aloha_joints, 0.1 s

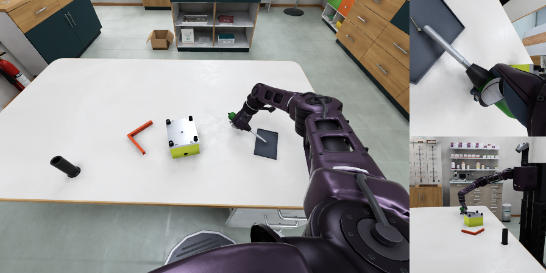R joints 69 44 -98 46 122 -64 -150, 546 -329 792, 47 -4 -88, -59 72 -35, 0, tips 11 38 99, 17 35 102, 5 27 99, -10 38 102, -24 41 91. Torso joints 684. Base. Head -18 54. Camera 121 -26 1396, 56 -18 -81, -31 -95 0
[1.203, 0.775, -1.717, 0.801, 2.128, -1.116, -2.618, 0.00, 0.011, 0.038, 0.099, 0.017, 0.035, 0.102, 0.005, 0.027, 0.099, -0.010, 0.038, 0.102, -0.024, 0.041, 0.091, 0.684, 0.000, 0.000, 0.000, -0.316, 0.941]

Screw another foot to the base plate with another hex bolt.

[1.217, 0.773, -1.716, 0.805, 2.122, -1.127, -2.603, 0.00, 0.019, 0.061, 0.086, 0.015, 0.009, 0.082, 0.005, 0.026, 0.097, -0.010, 0.039, 0.102, -0.025, 0.038, 0.090, 0.684, 0.000, 0.000, 0.000, -0.315, 0.941]
